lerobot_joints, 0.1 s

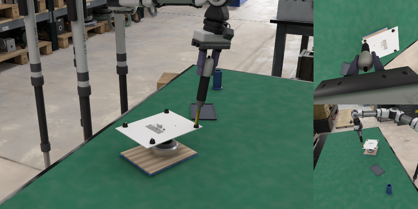R joints 65 102 -91 64 -86 100 29, 754 -368 280, -11 -11 -99, -49 -86 16, 34. Torso joints 677. Base. Camera 1157 -1436 670, -43 81 -40, 88 47 -1
{"j1.pos": 64.8, "j2.pos": 101.6, "j3.pos": -91.4, "j4.pos": 64.0, "j5.pos": -85.8, "j6.pos": 100.4, "j7.pos": 28.8, "grip.pos": 31, "t1.pos": 676.7, "forward.pos": 0.0, "left.pos": 0.0, "turn_left.pos": 0.0}

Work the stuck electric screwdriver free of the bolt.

{"j1.pos": 64.8, "j2.pos": 101.1, "j3.pos": -92.0, "j4.pos": 64.4, "j5.pos": -86.5, "j6.pos": 99.7, "j7.pos": 29.0, "grip.pos": 0, "t1.pos": 676.2, "forward.pos": 0.0, "left.pos": 0.0, "turn_left.pos": 0.0}
